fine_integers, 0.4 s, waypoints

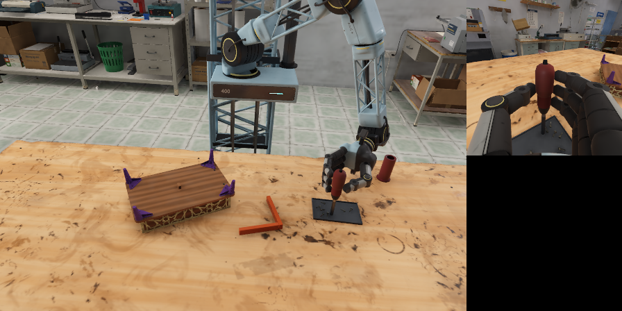R 635 319 140, 82 -54 -16, -55 -83 -2, 29, tips 0 -27 175, 30 25 177, 0 26 177, -30 24 178. Camera 1359 60 702, -83 -6 -56, -8 100 2
63471,31928,13986,20504,-6411,17631,2917,0,-2669,17534,3034,2500,17725,0,2578,17743,-3034,2362,17762

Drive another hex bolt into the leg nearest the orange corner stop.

63319,31580,13992,20501,-6410,17635,1383,0,-692,16755,3034,1486,17422,0,1490,17417,-3034,1354,17384
